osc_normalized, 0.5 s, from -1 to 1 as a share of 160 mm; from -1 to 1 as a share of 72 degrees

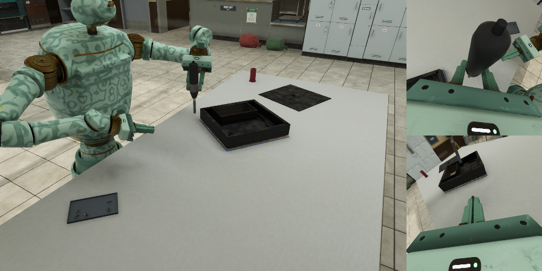R 448 -89 891, 56 76 -34, 76 -63 -16, 2. L 554 61 1032, 21 -62 -76, -94 -35 2, 35. Base. Camera 1088 -805 1407, -43 75 -50, 87 50 0

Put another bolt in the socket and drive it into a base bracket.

[0.198, 0.463, 0.097, 0.019, -0.151, 0.050, 1.00, -0.299, -0.237, 0.121, -0.092, -0.040, -0.245, 0.53, 0.000, 0.000, 0.000]
